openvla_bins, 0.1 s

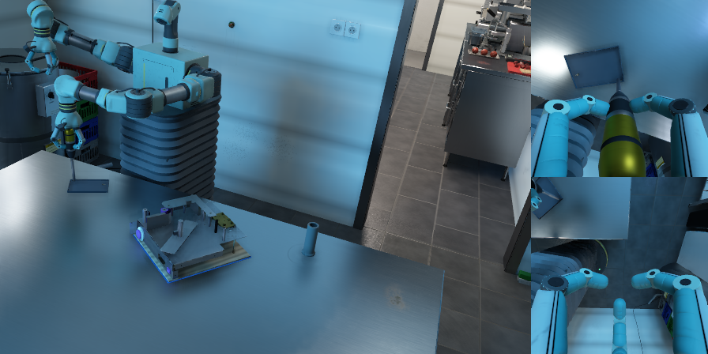R -892 -423 2086, -11 88 46, -65 -41 64, 36, tips 0 -26 133, 23 13 133, -22 13 133. L -743 -112 1963, -9 90 43, -84 16 -52, 28, tips 0 23 133, 17 -13 131, -21 -6 131. Base. Camera 1025, 11 -88 -46

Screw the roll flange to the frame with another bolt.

128 128 128 128 128 128 65 128 128 128 128 128 128 128 128 128 128 128 128 128 128 128 24 128 128 128 128 128 128 128 128 128 128 128 128
